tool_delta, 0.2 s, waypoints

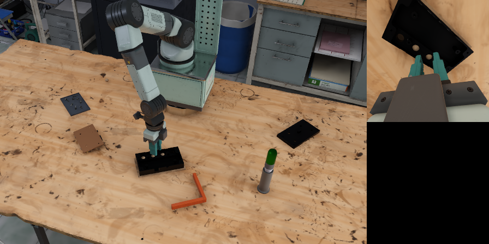R -82 1096 1080, 1 100 -1, -44 0 -90, 24. Camera 1161, 2 66 75, 100 -3 0

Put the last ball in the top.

R493501500501500502500
